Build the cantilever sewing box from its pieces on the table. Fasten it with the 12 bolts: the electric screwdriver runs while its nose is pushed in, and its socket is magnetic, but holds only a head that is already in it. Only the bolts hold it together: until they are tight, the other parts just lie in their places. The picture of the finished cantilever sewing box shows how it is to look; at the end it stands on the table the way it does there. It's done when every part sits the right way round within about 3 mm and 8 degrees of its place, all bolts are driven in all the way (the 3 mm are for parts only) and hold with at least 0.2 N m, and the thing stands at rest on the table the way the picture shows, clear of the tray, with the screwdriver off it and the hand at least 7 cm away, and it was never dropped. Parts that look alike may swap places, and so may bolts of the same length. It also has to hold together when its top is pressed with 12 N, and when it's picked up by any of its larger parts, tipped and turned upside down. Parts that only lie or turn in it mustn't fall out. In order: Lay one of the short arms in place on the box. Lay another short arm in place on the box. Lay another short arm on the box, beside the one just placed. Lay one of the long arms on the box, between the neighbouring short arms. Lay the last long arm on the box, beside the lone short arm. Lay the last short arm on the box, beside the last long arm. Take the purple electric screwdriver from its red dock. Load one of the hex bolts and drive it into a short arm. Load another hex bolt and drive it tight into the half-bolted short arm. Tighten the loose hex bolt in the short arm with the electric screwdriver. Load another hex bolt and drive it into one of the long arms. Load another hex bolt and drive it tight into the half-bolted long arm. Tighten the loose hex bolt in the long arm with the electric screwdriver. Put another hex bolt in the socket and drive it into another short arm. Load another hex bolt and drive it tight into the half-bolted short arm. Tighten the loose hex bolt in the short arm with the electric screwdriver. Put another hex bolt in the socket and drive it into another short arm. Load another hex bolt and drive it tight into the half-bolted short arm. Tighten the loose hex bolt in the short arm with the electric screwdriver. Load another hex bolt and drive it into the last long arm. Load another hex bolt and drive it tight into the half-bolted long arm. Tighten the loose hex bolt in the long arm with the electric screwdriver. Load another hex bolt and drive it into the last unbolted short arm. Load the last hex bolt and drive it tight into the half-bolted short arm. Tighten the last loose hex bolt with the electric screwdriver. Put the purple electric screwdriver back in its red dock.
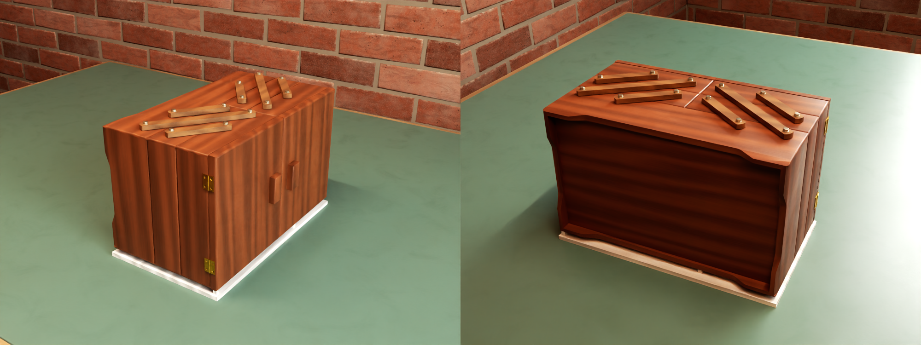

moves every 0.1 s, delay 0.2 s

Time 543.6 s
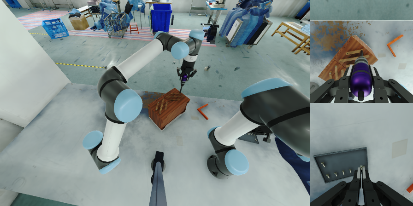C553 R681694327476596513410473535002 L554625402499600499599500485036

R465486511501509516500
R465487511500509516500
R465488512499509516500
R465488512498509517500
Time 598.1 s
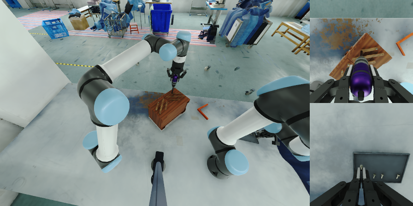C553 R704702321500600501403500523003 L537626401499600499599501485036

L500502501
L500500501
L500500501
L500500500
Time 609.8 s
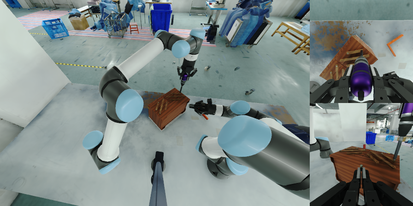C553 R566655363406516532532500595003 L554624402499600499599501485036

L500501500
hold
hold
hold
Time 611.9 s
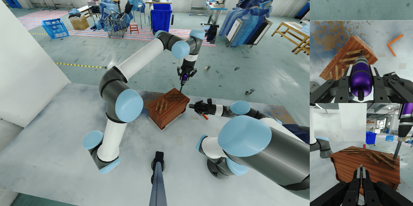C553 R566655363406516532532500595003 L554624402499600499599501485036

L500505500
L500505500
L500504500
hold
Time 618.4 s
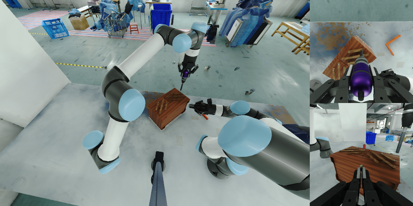C553 R566655363406516532532500595003 L554616402499600499599501485036

hold
hold
hold
hold
hold
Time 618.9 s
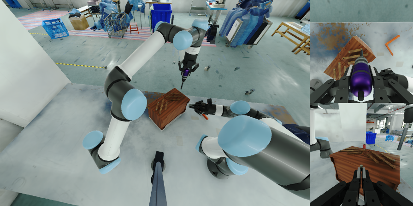C553 R566655363406516532532500595003 L554615403499600499599501485036

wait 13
L501497496
L502494490
L505493480
L509495470
L513497461
L514498458
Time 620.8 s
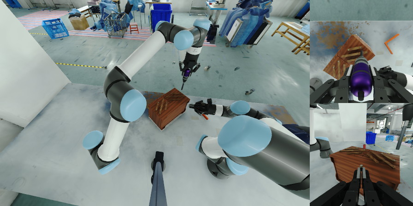C553 R566655363406516532532500595003 L555613399499600499599501485036

L512499458
L509499460
L509499464
L507498472
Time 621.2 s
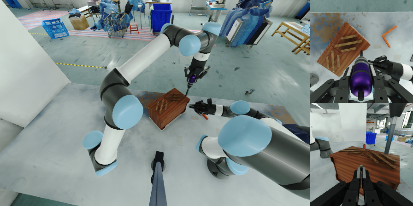C553 R566655363406516532532500595003 L561612381499600499599501485036

L505499480
L504499487
L503498491
hold
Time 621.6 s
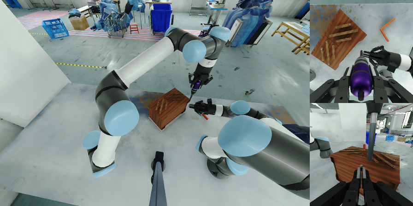C553 R566655363406516532532500595003 L564612368499600499599501485036

hold
hold
hold
hold
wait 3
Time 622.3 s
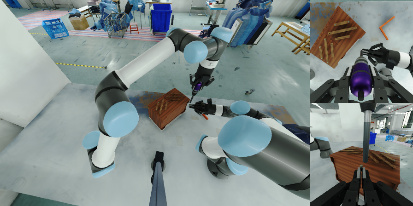C553 R566655363406516532532500595003 L565612366499600499599501485036

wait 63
L499500498500504500500
L498501496500508500500
L498501495500509500500
L498502496500509500500
R500499500 L499502498500510500500
L500501499500510500500
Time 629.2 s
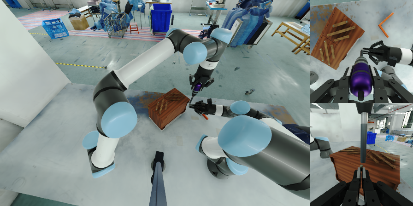C553 R566655363406516532532500595003 L564613365499600499597501476036

L500500499500506500500
L500500500
hold
hold
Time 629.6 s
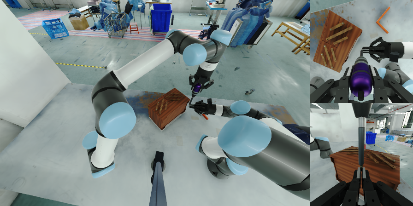C553 R566655363406516532532500595003 L564614364499600499593501464036

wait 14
L501500500
L501501500
L500502500
hold
L500501500
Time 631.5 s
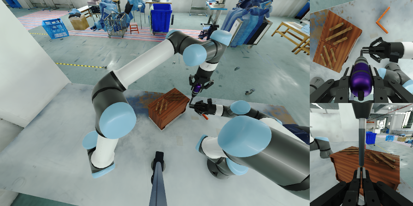C553 R566655363406516532532500595003 L564614364499600499593501464036

hold
L500501499
hold
L500500500
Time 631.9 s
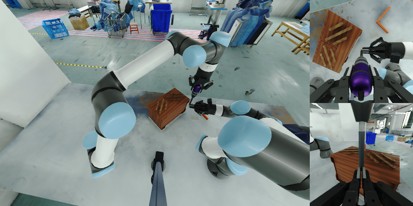C553 R566655363406516532532500595003 L564615364498600499593501464036

L500500500
hold
hold
hold
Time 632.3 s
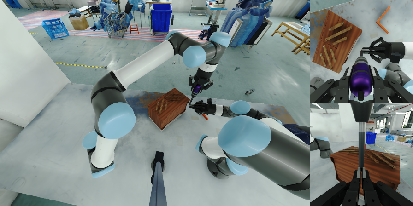C553 R566655363406516532532500595003 L564615364499600500593501464036

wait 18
R500500500500500500506
hold
hold
hold
hold
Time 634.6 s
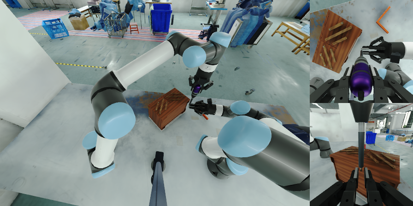C553 R567655363407516532532500595012 L564616364499600499593501464036

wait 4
R507499498 L495496501
R516498494500500500503 L489493503500498500500
R524498492503499498503 L479494502500496500500
R528501492506497495494 L470498499500495500500
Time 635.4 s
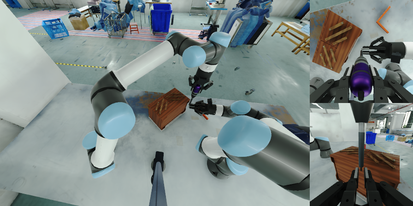C553 R568655363407516532532500595012 L563615364498600499593501464036

R529504492508495492500 L463500496500495500500
R529507492510494490500 L458500494500495500500
R530510492511493489500 L456500495501495500500
R531512492511493489500 L457500495501495500500
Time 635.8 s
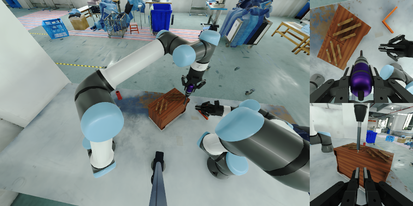C553 R579655359407520531529491595008 L551614364499600499595501470036

R532513492511493488500 L460502496500494501500
R532514492510493488500 L463502495500494501500
R531514493510493488500 L469503496500495501500
R533515495510493488500 L474503497500495500500
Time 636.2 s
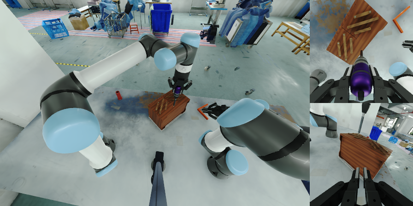C553 R593660356408530527518471594008 L533615362500600499598500478036

R533515496510493487500 L483504499
R532514495509492487500 L491504498500499501500
R532513494508492487500 L496503499
R532512493509493487500
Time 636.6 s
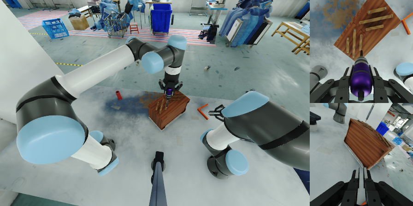C553 R606666353412542523502455589008 L521617361500600499599500485036

R533511494509493486500
R535512494508492486500
R534513494507492486500
R532514493506492486500
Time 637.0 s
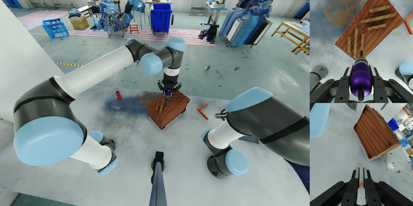C553 R620672350419555521483444581008 L520618360499600499599501485036

R531514493506492486500
R531514493506492486500
R532514493505492485500
R532513494505491485500
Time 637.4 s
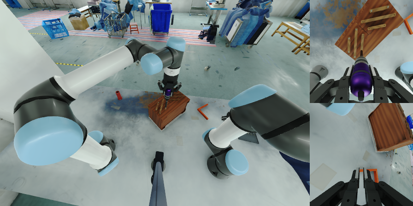C553 R633677348427566518466442574008 L520618360499600499599501485036

R533514494504491485500
R533514495503492485500
R533514496503492484500
R532514496502491484500
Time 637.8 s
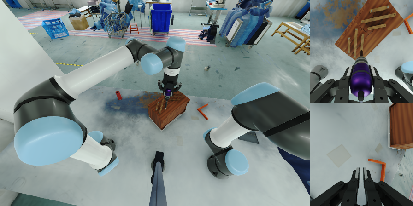C553 R648683345441579516443446562008 L520618360499600499599501485036

R530515494501491484500
R529515494501492484500
R528515494500492484500
R526514494499492484500
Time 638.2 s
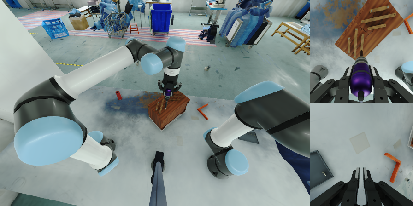C553 R660689343456589513427456553008 L520618360499600499599501485036

R524512495498492484500
R521511496497492484500
R518510496496492484500
R515509496496492485500
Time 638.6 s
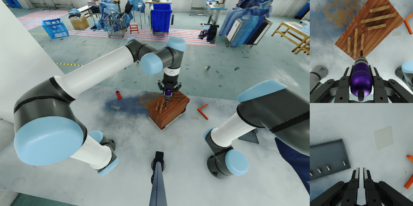C553 R673696340478597508412476542008 L520618360499600499599501485036

R512509498497494489500
R508510498498497493500
R504507499
hold
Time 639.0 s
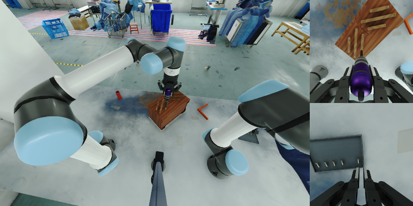C553 R679699339495600502406495533008 L520618360499600499599501485036

hold
hold
hold
hold
hold
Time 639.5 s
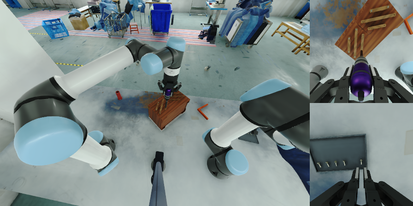C553 R681702338499600501405499532008 L520618360499600499599501485036

hold
hold
hold
hold
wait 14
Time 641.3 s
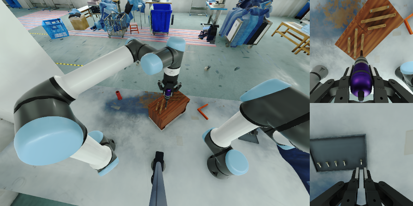C553 R681702338499600500405499532008 L520618360499600499599501485036

hold
hold
hold
hold
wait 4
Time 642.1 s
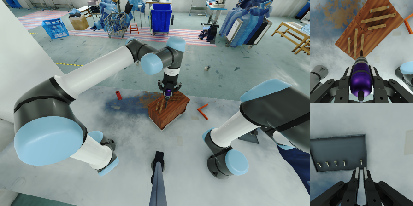C553 R681702338499600501405499532008 L520618360499600499599501485036

hold
hold
hold
hold
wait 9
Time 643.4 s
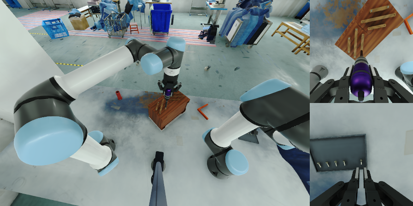C553 R681702338499600500405499532008 L520618360499600499599501485036

hold
hold
hold
hold
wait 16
